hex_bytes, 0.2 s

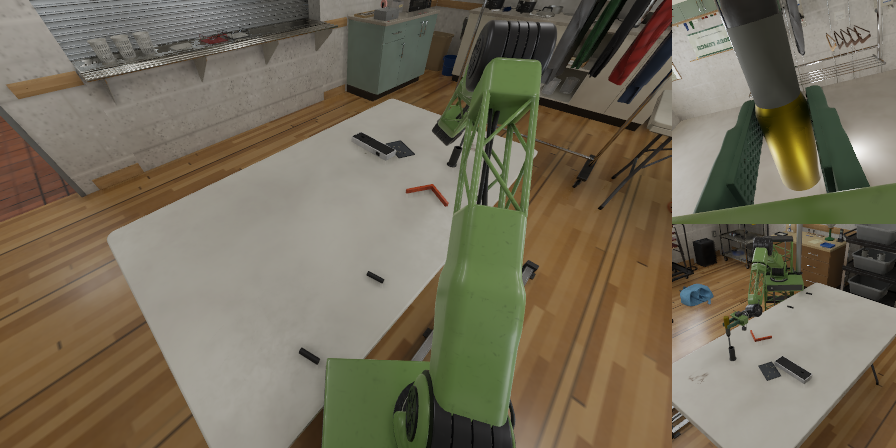R 599 479 1084, 71 1 70, -70 -1 71, 34. Base. Head 2 48. Camera 747, 0 74 67, 100 0 0

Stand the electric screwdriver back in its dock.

84A82B7FF7FF8187ECC4E800800800800800
